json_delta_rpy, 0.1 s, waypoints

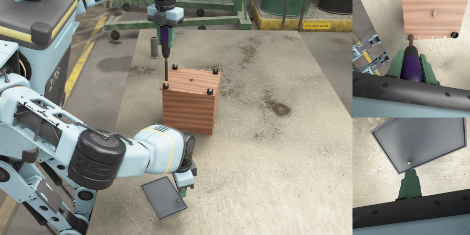R 486 -209 38, 5 1 -100, -28 96 0, 0. L 423 173 363, 0 0 -100, 88 -47 0, 30. Base. Camera 485 -937 881, -2 80 -60, 100 2 0

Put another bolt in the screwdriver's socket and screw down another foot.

{"right": {"position": {"x": -0.5, "y": -0.5, "z": 0.1}, "rotation": {"roll": 0.2, "pitch": 0.4, "yaw": -0.5}}, "left": {"position": {"x": -2.5, "y": -0.1, "z": -7.8}, "rotation": {"roll": -0.1, "pitch": -0.5, "yaw": 0.2}, "grip": 0.00}, "base": {"forward": -0.7, "left": 0.0, "turn_left": 0.0}}
